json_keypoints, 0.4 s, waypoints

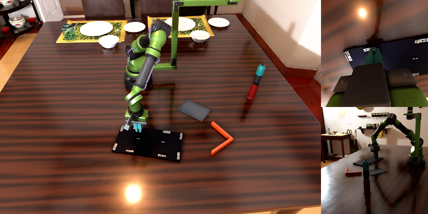R 402 -3 30, -10 2 -99, 25 97 0, 6. Camera 1111 41 865, -71 6 -70, 9 100 0
{"arm": {"points": [413.7, -6.2, 149.1, 398.3, -16.0, 29.8, 404.9, 9.2, 29.7]}}

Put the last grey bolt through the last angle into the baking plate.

{"arm": {"points": [413.7, -6.4, 145.6, 398.7, -15.1, 26.3, 404.7, 7.8, 26.2]}}
